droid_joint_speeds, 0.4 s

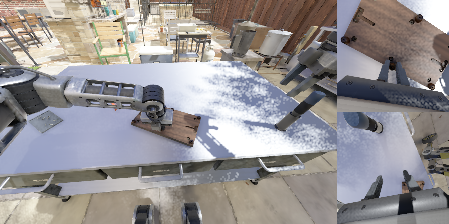R joints 79 73 -54 90 -88 107 -54, 432 -425 241, 12 13 -98, -95 31 -7, 56. L joints 87 21 -101 107 -111 77 81, 424 21 54, 26 -4 -97, -15 -99 0, 19. Torso joints 335. Base. Head -2 45. Camera 121 -3 450, 71 -3 -71, -4 -100 0

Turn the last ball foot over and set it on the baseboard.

[0.07, 0.15, -0.04, 0.02, -0.48, 0.06, -1.40, 0.46, 0.00, 0.00, 0.00, 0.00, 0.00, 0.00, 0.00, 0.87, 0.000, 0.000, 0.000, 0.000, 0.00, 0.00]
